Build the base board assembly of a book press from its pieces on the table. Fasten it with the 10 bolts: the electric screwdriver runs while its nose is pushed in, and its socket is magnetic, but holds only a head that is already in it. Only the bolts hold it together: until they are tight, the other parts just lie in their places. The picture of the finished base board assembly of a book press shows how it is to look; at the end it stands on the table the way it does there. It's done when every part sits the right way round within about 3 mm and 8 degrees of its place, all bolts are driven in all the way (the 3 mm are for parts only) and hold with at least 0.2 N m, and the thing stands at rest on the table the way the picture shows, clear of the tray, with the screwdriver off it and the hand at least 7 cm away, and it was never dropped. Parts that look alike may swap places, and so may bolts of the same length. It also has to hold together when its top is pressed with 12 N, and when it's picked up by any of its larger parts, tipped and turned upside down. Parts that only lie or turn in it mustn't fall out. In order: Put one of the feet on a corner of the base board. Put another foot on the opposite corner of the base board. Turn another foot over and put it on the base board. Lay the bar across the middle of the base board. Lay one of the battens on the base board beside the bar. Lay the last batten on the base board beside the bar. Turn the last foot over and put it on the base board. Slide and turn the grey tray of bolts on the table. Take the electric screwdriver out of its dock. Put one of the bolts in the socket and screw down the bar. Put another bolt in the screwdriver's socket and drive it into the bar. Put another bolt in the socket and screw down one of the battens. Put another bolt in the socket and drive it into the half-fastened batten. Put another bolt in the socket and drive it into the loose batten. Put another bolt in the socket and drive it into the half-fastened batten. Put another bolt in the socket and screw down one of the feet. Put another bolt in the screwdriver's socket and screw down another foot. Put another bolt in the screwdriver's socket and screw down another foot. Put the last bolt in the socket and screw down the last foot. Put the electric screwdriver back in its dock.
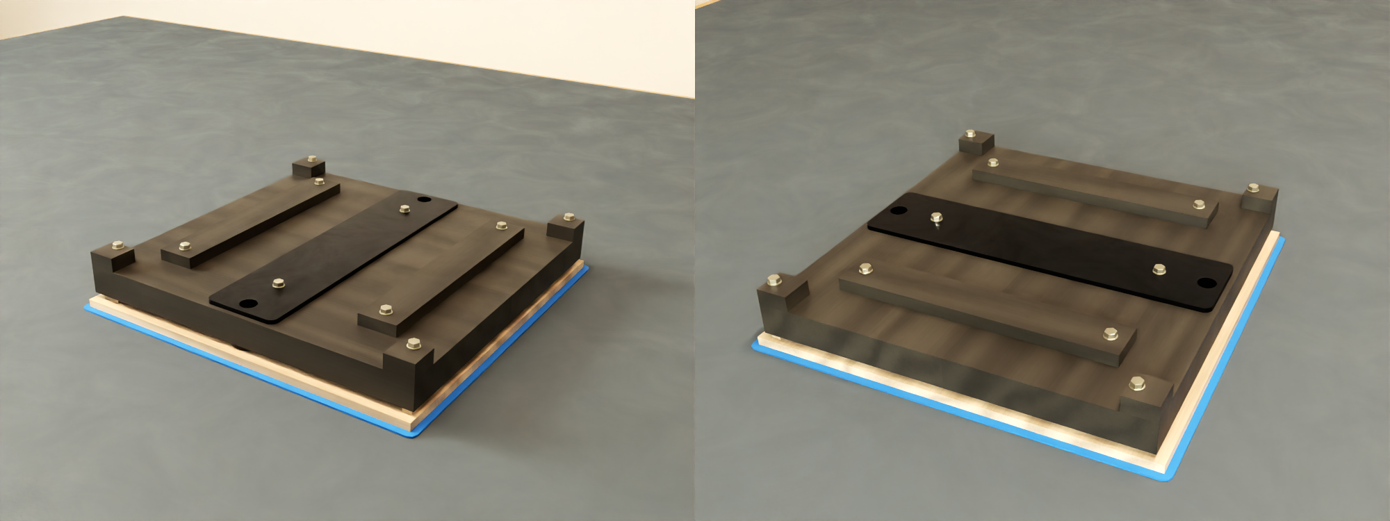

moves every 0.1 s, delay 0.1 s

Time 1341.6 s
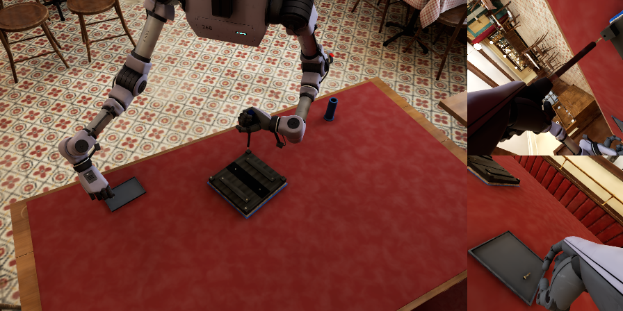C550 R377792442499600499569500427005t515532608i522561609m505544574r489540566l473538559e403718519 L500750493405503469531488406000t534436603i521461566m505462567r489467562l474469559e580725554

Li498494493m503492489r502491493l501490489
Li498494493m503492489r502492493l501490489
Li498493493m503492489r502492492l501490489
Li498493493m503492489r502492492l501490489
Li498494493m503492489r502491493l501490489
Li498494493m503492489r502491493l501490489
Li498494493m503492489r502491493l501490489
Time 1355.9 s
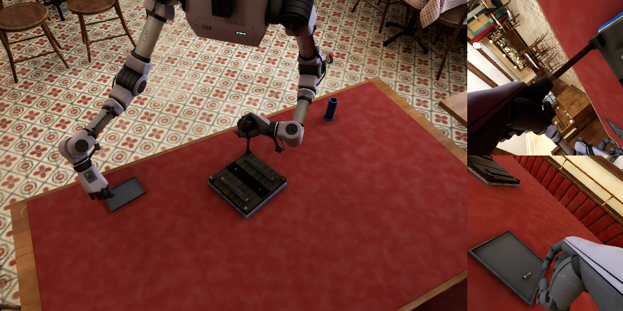C550 R377792443499600499569500427005t515532608i522561609m505544574r489540566l473538559e403718519 L499757492405504468531489406000t534436603i521461566m505462566r489467562l474469559e577726553

L501504501i498494492m503492490r502492492l501490489
Li498494492m503492489r502492492l501490489
Li498494493m503492489r502491493l501490489
Li498494493m503492489r502491493l501490489
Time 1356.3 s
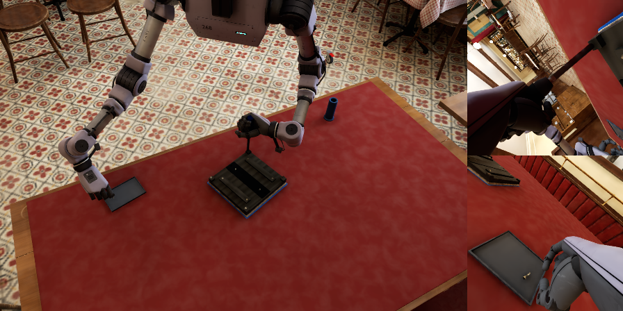C550 R377792443499600499569500427005t515532608i522561609m505544574r489540566l473538559e403718519 L499758492405504469531489406000t534436603i521461566m505462567r489467562l474469559e577726553

L501503501i498494493m503492489r502491493l501490489
Li498494492m503492489r502492493l501490489
Li498494492m503493489r502492492l501490489
Li498494492m503493489r502492492l501490489
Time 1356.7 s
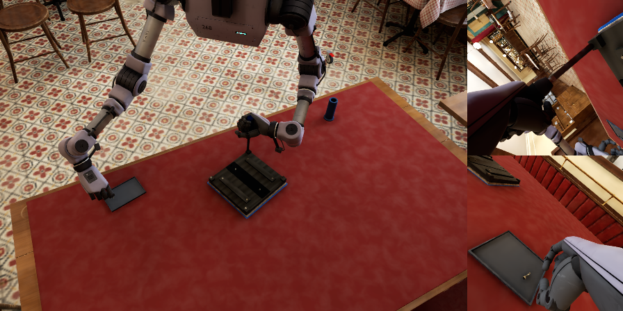C550 R377792443499600499569500427005t515532608i522561609m505544574r489540566l473538559e403718519 L499758492405504469531489406000t534436603i521461566m505462567r489467562l474469559e577726553

Li498494493m503492489r502492492l501490489
Li498493493m503492489r502491493l501490489
Li498493493m503492489r502491493l501490489
Li498494492m503492489r502491493l501490489
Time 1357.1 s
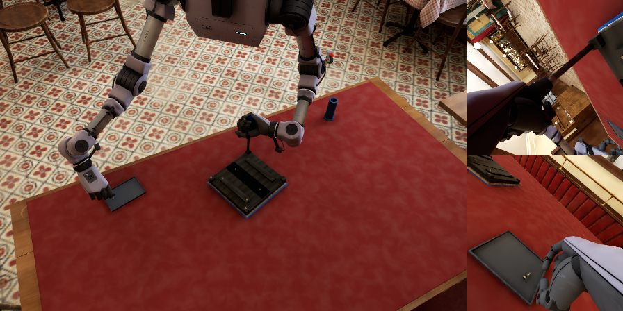C550 R377792443499600499569500427005t515532608i522561609m505544574r489540566l473538559e403718519 L499758492405504469531489406000t534436603i521461566m505462567r489467562l474469559e577726553

Li498494492m503492489r502492493l501490489
Li498494492m503492489r502492493l501490489
Li498494492m503492489r502492492l501490488
Li498494493m503492489r502492492l501490488
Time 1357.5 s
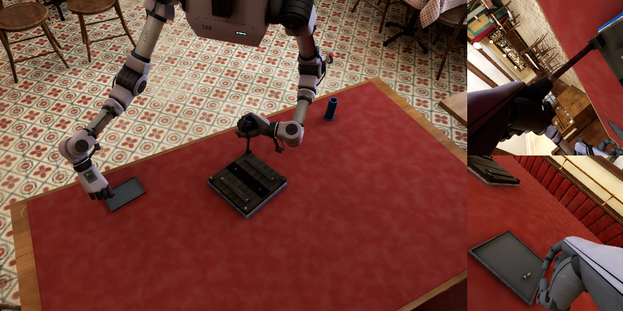C550 R377792443499600499569500427005t515532608i522561609m505544574r489540566l473538559e403718519 L499758492405504469531489406000t534436603i521461566m505462567r489467562l474469559e577726553

Li498493493m503492489r502491493l501490489
Li498493493m503492489r502491493l501490489
Li498494493m503492489r502491493l501490489
Li498494492m503492489r502491493l501490489
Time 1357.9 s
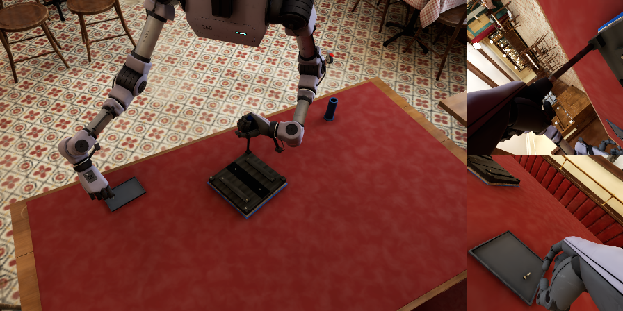C550 R377792443499600499569500427005t515532608i522561609m505544574r489540566l473538559e403718519 L499758492405504469531489406000t534436603i521461566m505462566r489467562l474469559e577726553

Li498494492m503492489r502492493l501490489
Li498494492m503492489r502492493l501490489
Li498493493m503492489r502492493l501490489
Li498493493m503492489r502491493l501490489
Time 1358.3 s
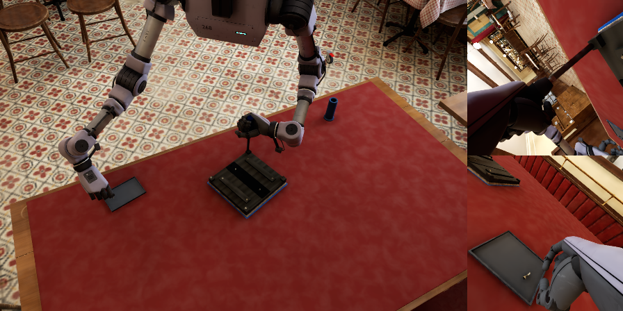C550 R377792443499600499569500427005t515532608i522561609m505544574r489540566l473538559e403718519 L499758492405504469531489406000t534436603i521461566m505462566r489467562l474469559e577726553

Li498494493m503492489r502491493l501490489
Li498494492m503492489r502492492l501490489
Li498494492m503492489r502492492l501490489
Li498494492m503492489r502492492l501490489
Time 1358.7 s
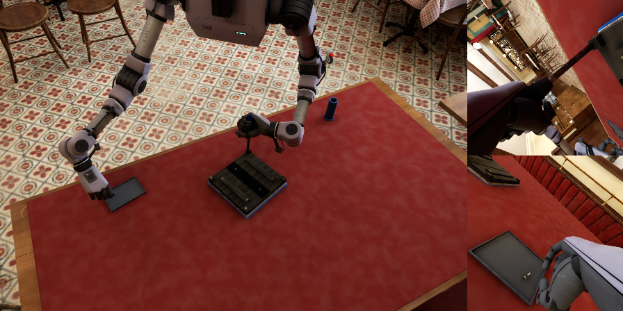C550 R377792443499600499569500427005t515532608i522561609m505544574r489540566l473538559e403718519 L499758492405504469531489406000t534436603i521461566m505462566r489467562l474469559e577726553

Li498493493m503492490r502491493l501490489
Li498493493m503492490r502491493l501490489
Li498493493m503492490r502491493l501490489
Li498494492m503492489r502491493l501490489
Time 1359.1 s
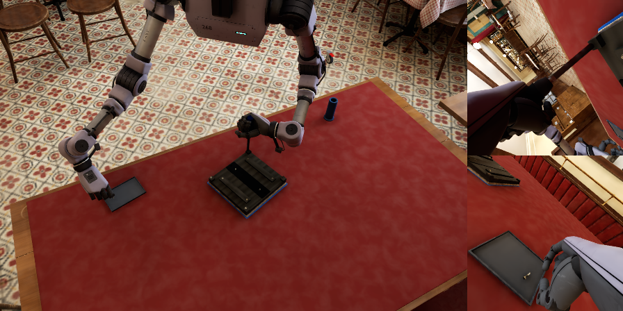C550 R377792443499600499569500427005t515532608i522561609m505544574r489540566l473538559e403718519 L499758492405504469531489406000t534436603i521461566m505462567r489467562l474469559e577726553

Li498494492m503492489r502491493l501490489
Li498494492m503492489r502491493l501490489
Li498493493m503492489r502492493l501490489
Li498493493m503492489r502492493l501490489
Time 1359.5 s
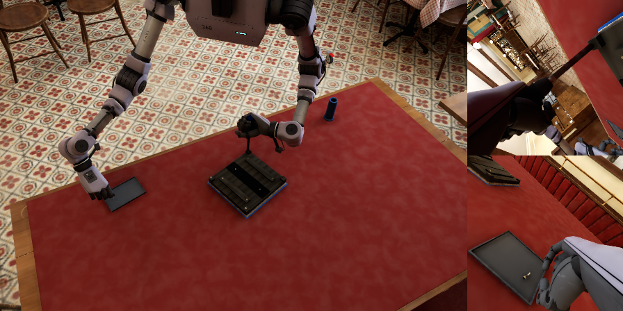C550 R377792443499600499569500427005t515532608i522561609m505544574r489540566l473538559e403718519 L499758492405504469531489406000t534436603i521461566m505462567r489467562l474469559e577726553

Li498494493m503492489r502492492l501490489
Li498494492m503492489r502492492l501490489
Li498494492m503492489r502491493l501490489
Li498494492m503492489r502491493l501490489
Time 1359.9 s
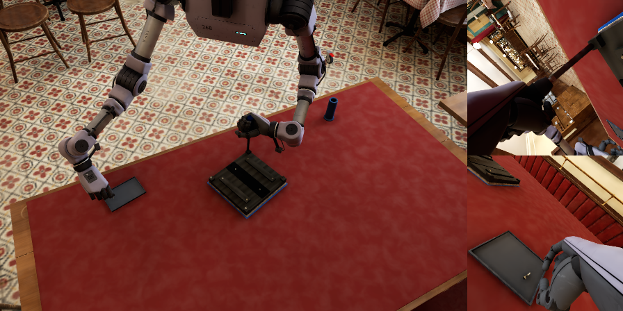C550 R377792443499600499569500427005t515532608i522561609m505544574r489540566l473538559e403718519 L499758492405504469531489406000t534436603i521461566m505462566r489467562l474469559e577726553

Li498493493m503492489r502491493l501490489
Li498493493m503492489r502491493l501490489
Li498493493m503492489r502491493l501490489
Li498494493m503492489r502491493l501490489
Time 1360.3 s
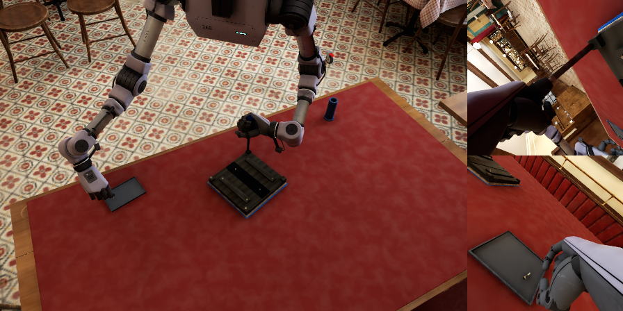C550 R377792443499600499569500427005t515532608i522561609m505544574r489540566l473538559e403718519 L499758492405504469531489406000t534436603i521461566m505462566r489467562l474469559e577726553

Li498494492m503492489r502492493l501490489
Li498494492m503492489r502492493l501490489
Li498494492m503492489r502492492l501490489
Li498493493m503492489r502491492l501490489
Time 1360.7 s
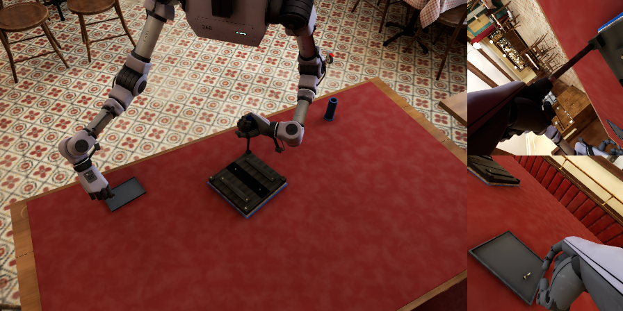C550 R377792443499600499569500427005t515532608i522561609m505544574r489540566l473538559e403718519 L499758492405504469531489406000t534436603i521461566m505462566r489467562l474469559e577726553

Li498493493m503492489r502491493l501490489
Li498493493m503492489r502491493l501490489
Li498494492m503492489r502491493l501490489
Li498494492m503492489r502491493l501490489
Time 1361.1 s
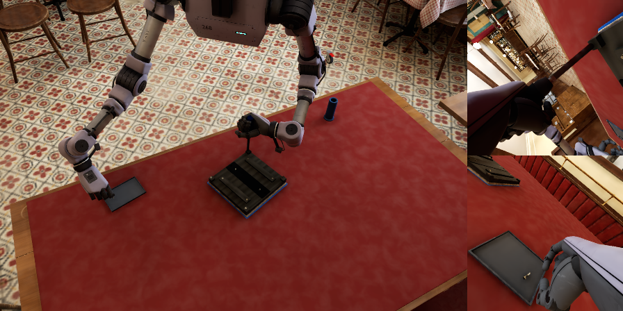C550 R377792443499600499569500427005t515532608i522561609m505544574r489540566l473538559e403718519 L499758492405504469531489406000t534436603i521461566m505462566r489467562l474469559e577726553

Li498494492m503492489r502492493l501490489
Li498493493m503492489r502492493l501490489
Li498493493m503492489r502492493l501490489
Li498493493m503492489r502491493l501490489
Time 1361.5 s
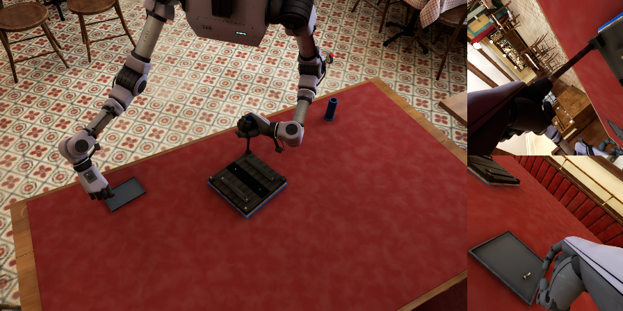C550 R377792443499600499569500427005t515532608i522561609m505544574r489540566l473538559e403718519 L499758492405504469531489406000t534436603i521461566m505462566r489467562l474469559e577726553

Li498494492m503492489r502491492l501490489
Li498494492m503492489r502492492l501490489
Li498494492m503492489r502492493l501490489
Li498493493m503492489r502491493l501490489
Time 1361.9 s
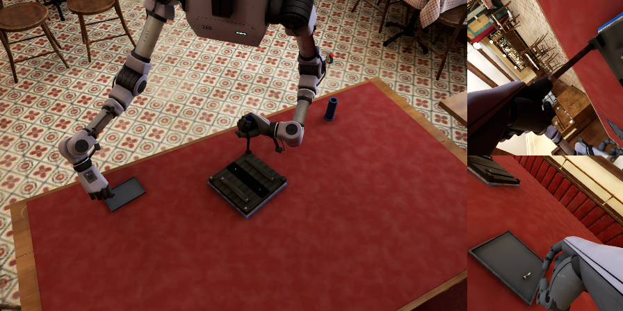C550 R377792443499600499569500427005t515532608i522561609m505544574r489540566l473538559e403718519 L499758492405504469531489406000t534436603i521461566m505462566r489467562l474469559e577726553

Li498493493m503492489r502491493l501490489
Li498493493m503492489r502491493l501490489
Li498494492m503492489r502491493l501490489
Li498494492m503492489r502492493l501490489
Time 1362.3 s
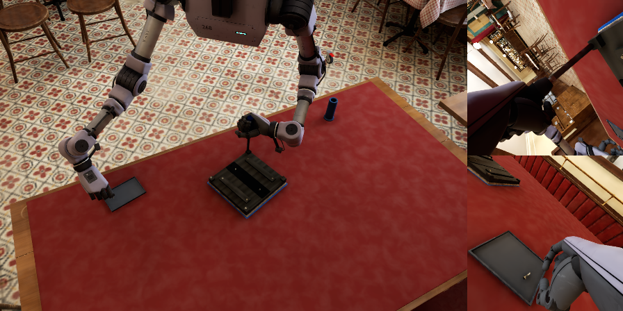C550 R377792443499600499569500427005t515532608i522561609m505544574r489540566l473538559e403718519 L499758492405504469531489406000t534436603i521461566m505462566r489467562l474469559e577726553

Li498494492m503492489r502492492l501490489
Li498493493m503492489r502492492l501490489
Li498493493m503492489r502491493l501490489
Li498493493m503492489r502491493l501490489
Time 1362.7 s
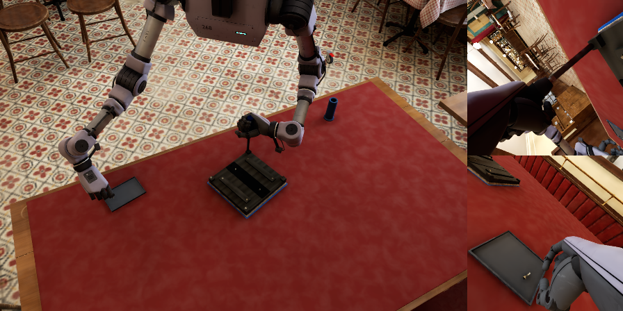C550 R377792443499600499569500427005t515532608i522561609m505544574r489540566l473538559e403718519 L499758492405504469531489406000t534436603i521461566m505462566r489467562l474469559e577726553

Li498494493m503492489r502491493l501490489
Li498494492m503492489r502491493l501490489
Li498494492m503492489r502491493l501490489
Li498494492m503492489r502492493l501490489
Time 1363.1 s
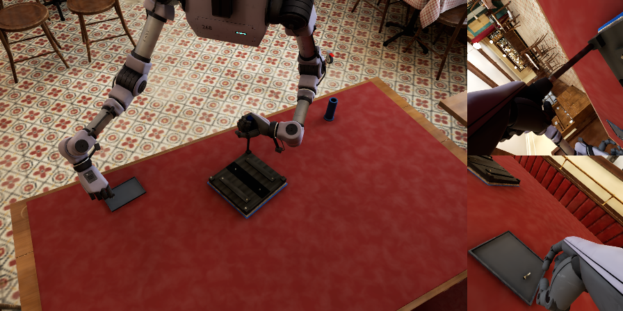C550 R377792443499600499569500427005t515532608i522561609m505544574r489540566l473538559e403718519 L499758492405504469531489406000t534436603i521461566m505462566r489467562l474469559e577726553

Li498493493m503492489r502492493l501490489
Li498493493m503492489r502492492l501490489
Li498493493m503492489r502491492l501490489
Li498494492m503492489r502491493l501490489
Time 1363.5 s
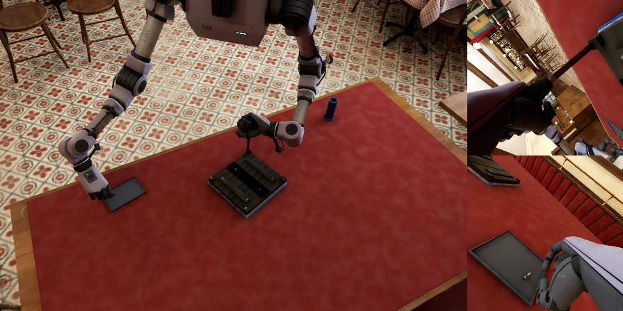C550 R377792443499600499569500427005t515532608i522561609m505544574r489540566l473538559e403718519 L499758492405504469531489406000t534436603i521461566m505462566r489467562l474469559e577726553

Li498494492m503492489r502491493l501490489
Li498494492m503492489r502491493l501490489
Li498493493m503492489r502491493l501490489
Li498493493m503492489r502491493l501490489
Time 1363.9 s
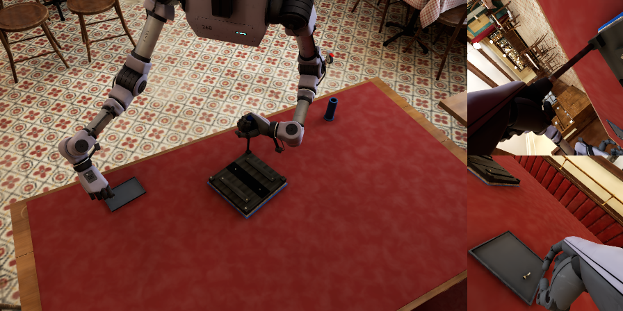C550 R377792443499600499569500427005t515532608i522561609m505544574r489540566l473538559e403718519 L499758492405504469531489406000t534436603i521461566m505462566r489467562l474469559e577726553

Li498493493m503492489r502492493l501490489
Li498494492m503492489r502492492l501490489
Li498494492m503492489r502492492l501490489
Li498494492m503492489r502491493l501490489
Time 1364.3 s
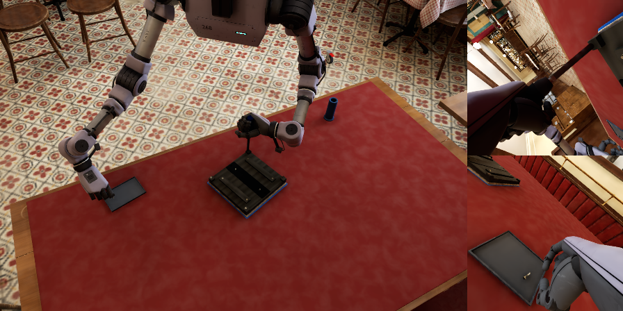C550 R377792443499600499569500427005t515532608i522561609m505544574r489540566l473538559e403718519 L499758492405504469531489406000t534436603i521461566m505462566r489467562l474469559e577726553

Li498493493m503492489r502491493l501490489
Li498493493m503492489r502491493l501490489
Li498493493m503492489r502491493l501490489
Li498494492m503492489r502491493l501490489
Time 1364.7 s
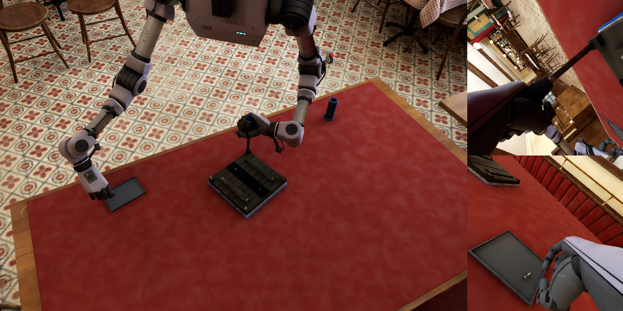C550 R377792443499600499569500427005t515532608i522561609m505544574r489540566l473538559e403718519 L499758492405504469531489406000t534436603i521461566m505462566r489467562l474469559e577726553

Li498494492m503492489r502492493l501490489
Li498494492m503492489r502492492l501490489
Li498493493m503492489r502492492l501490489
Li498493493m503492489r502491493l501490489
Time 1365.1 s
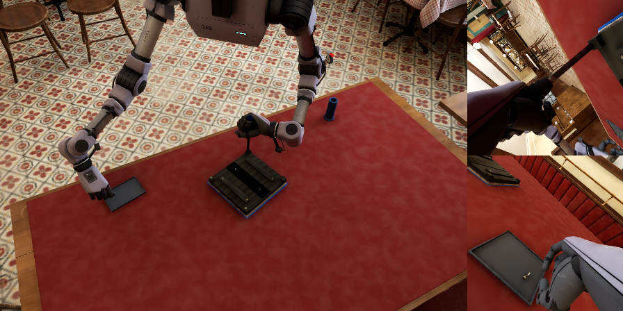C550 R377792443499600499569500427005t515532608i522561609m505544574r489540566l473538559e403718519 L499758492405504469531489406000t534436603i521461566m505462566r489467562l474469559e577726553

Li498493493m503492489r502491493l501490489
Li498494492m503492489r502491493l501490489
Li498494492m503492489r502491493l501490489
Li498494492m503492489r502491493l501490489
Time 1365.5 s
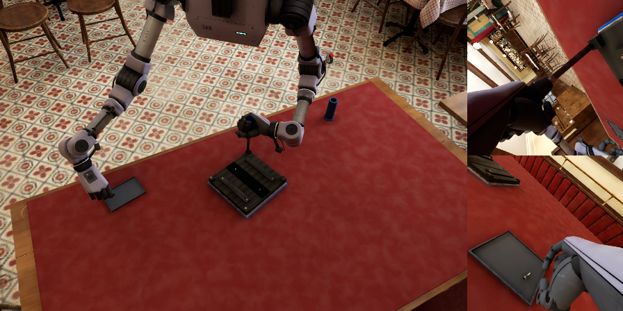C550 R377792443499600499569500427005t515532608i522561609m505544574r489540566l473538559e403718519 L499758492405504469531489406000t534436603i521461566m505462566r489467562l474469559e577726553

Li498493493m503492489r502491493l501490489
Li498493493m503492489r502492493l501490489
Li498493493m503492489r502492493l501490489
Li498494492m503492489r502492492l501490489
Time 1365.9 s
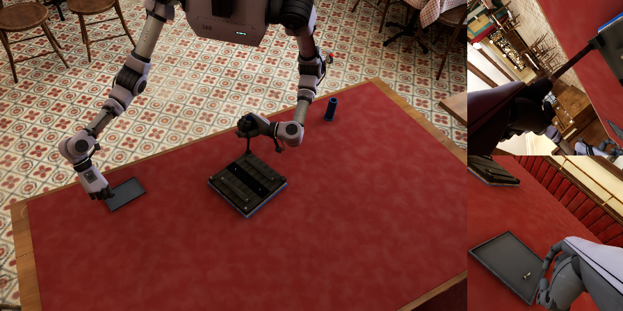C550 R377792443499600499569500427005t515532608i522561609m505544574r489540566l473538559e403718519 L499758492405504469531489406000t534436603i521461566m505462566r489467562l474469559e577726553

Li498494492m503492489r502492492l501490489
Li498494492m503492489r502491493l501490489
Li498493493m503492489r502491493l501490489
Li498493493m503492490r502491493l501490489
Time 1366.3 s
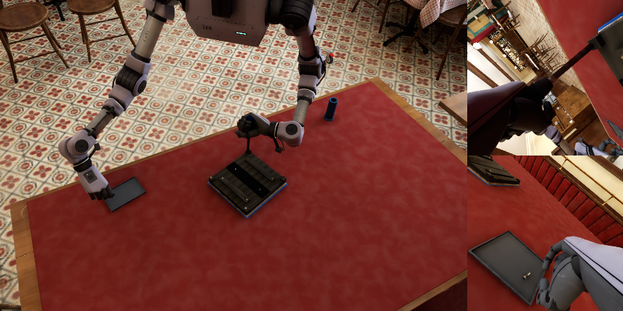C550 R377792443499600499569500427005t515532608i522561609m505544574r489540566l473538559e403718519 L499758492405504469531489406000t534436603i521461566m505462566r489467562l474469559e577726553

Li498493493m503492489r502491493l501490489
Rt501502498i500496502 Li498494493m503492489r502491493l501490489
Rt503507491i499494510 Li498494492m503492489r502492493l501490489
Rt504510482i499490514 Li498494492m503492489r502492493l501490489
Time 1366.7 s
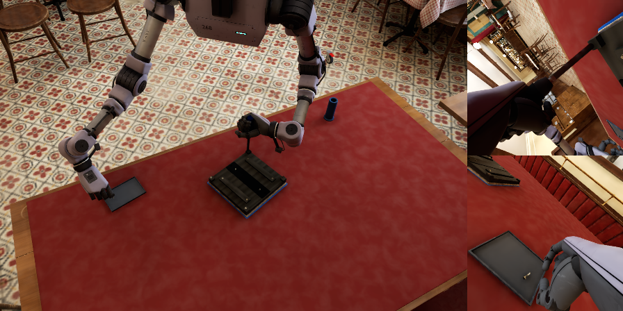C550 R377792443499600499569500427004t515533608i522560610m505544574r489540566l473538559e403718519 L499758492405504469531489406000t534436603i521461566m505462566r489467562l474469559e577726553

Rt504510479i499494511 Li498494492m503492489r502492492l501490489
Rt503505483i499492503 Li498493493m503492489r502491492l501490489
Li498493493m503492489r502491493l501490489
Rt501500495 Li498493493m503492489r502491493l501490489
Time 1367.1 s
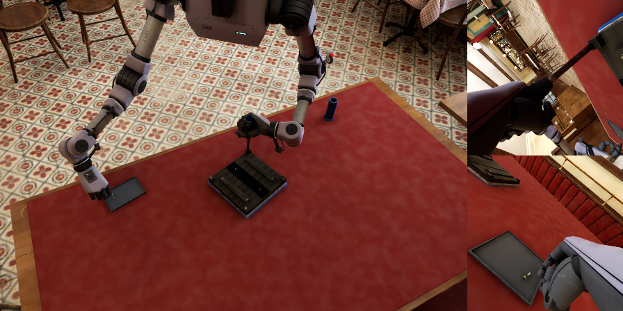C550 R377792443499600499569500427000t520544585i521551625m505544574r489540566l473538559e403718519 L499758492405504469531489406000t534436603i521461566m505462566r489467562l474469559e577726553

Li498494493m503492489r502491493l501490489
Li498494492m503492489r502491493l501490489
Li498494492m503492489r502491493l501490489
Li498494492m503492489r502492493l501490489
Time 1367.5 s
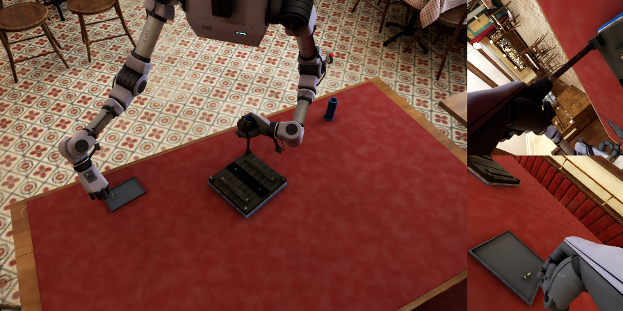C550 R377792443499600499569500427000t521544580i520547624m505544574r489540566l473538559e403718519 L499758492405504469531489406000t534436603i521461566m505462566r489467562l474469559e577726553

Li498493493m503492489r502492492l501490489
Li498493493m503492489r502492492l501490489
R501502502 Li498493493m503492489r502491493l501490489
R501507506 Li498494493m503492490r502491493l501490489
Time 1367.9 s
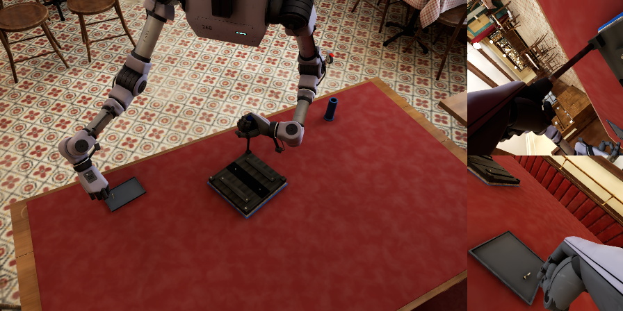C550 R377792443499600499569500427000t521544580i520547624m505544574r489540566l473538559e403718519 L499758492405504469531489406000t534436603i521461566m505462566r489467562l474469559e577726553

R502510508 Li498494492m503492490r502491493l501490489
R501509506 Li498494492m503492489r502491493l501490489
R500507502 Li498494492m503492489r502491493l501490489
R500507500 Li498493493m503492489r502492493l501490489
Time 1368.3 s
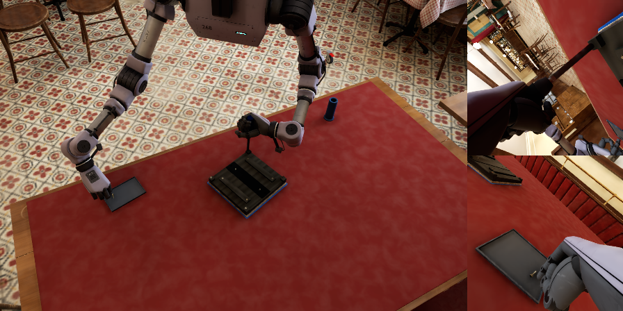C550 R377795445499600499569500427000t521544580i520547624m505544574r489540566l473538559e404719521 L499758492405504469531488406000t534436603i521461566m505462567r489467562l474469559e577726553

R502507501 Li498493493m503492489r502492493l501490489
R503505502 Li498493493m503492489r502492492l501490489
R504503503 Li498494492m503492489r502492492l501490489
R506501504 Li498494492m503492489r502491493l501490489
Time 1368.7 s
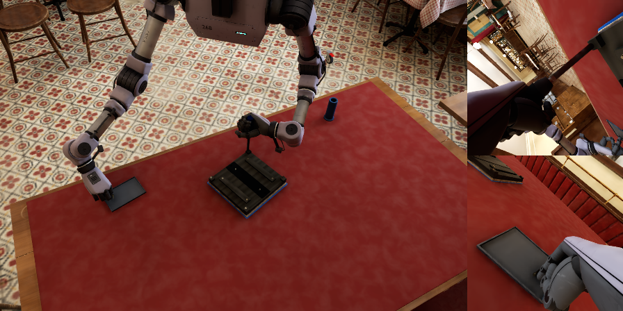C550 R378798445499600499569500427000t521544580i520547624m505544574r489540566l473538559e404719520 L499758492405504469531489406000t534436603i521461566m505462566r489467562l474469559e577726553

R507500504 Li498494492m503492489r502491493l501490489
R506500502 Li498493493m503492489r502491493l501490489
R505499501 Li498493493m503492489r502491493l501490489
R504495501 Li498493493m503492489r502491493l501490489
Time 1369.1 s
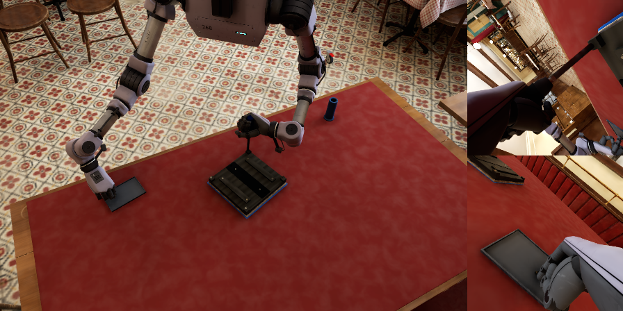C550 R380798447499600499569500427000t521544580i520547624m505544574r489540566l473538559e406721523 L499758492405504469531489406000t534436603i521461566m505462566r489467562l474469559e577726553

R502492501 Li498494492m503492489r502491493l501490489
R501488501 Li498494492m503492489r502492493l501490489
R500485500 Li498494492m503492489r502492492l501490489
R500485500 Li498493493m503492489r502492492l501490489
